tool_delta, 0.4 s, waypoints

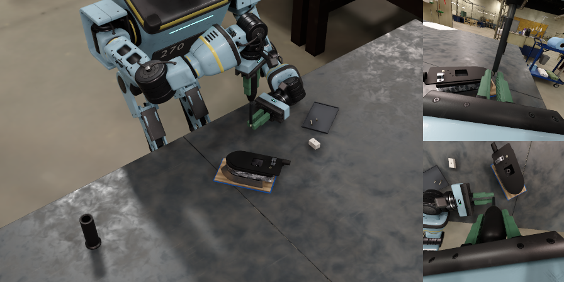R 77 1115 1406, 0 100 -1, -57 -1 -82, 35. L 83 1273 1413, -69 9 -72, -72 0 70, 12. Base. Camera 2164, -3 69 72, 100 4 0

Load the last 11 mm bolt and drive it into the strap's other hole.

R556531493500500500465 L476486418494458503500 B500500500
